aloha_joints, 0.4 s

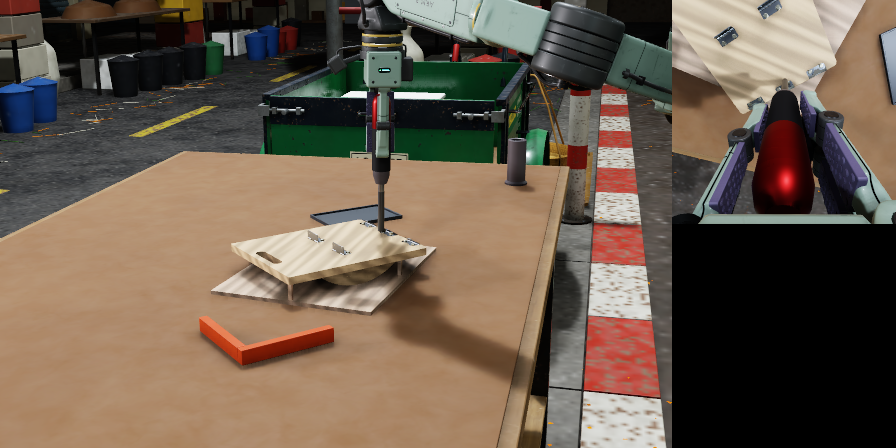R joints -62 105 77 98 74 100 -57, 718 97 192, 2 1 -100, 31 -95 0, 29. Torso joints 610. Base. Camera 386 1511 483, 27 -92 -28, -96 -27 -2
[-1.084, 1.825, 1.352, 1.709, 1.298, 1.737, -0.987, 0.24, 0.610, 0.000, 0.000, 0.000]

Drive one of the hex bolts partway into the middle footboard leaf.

[-1.088, 1.827, 1.347, 1.703, 1.293, 1.741, -0.980, 0.12, 0.610, 0.000, 0.000, 0.000]
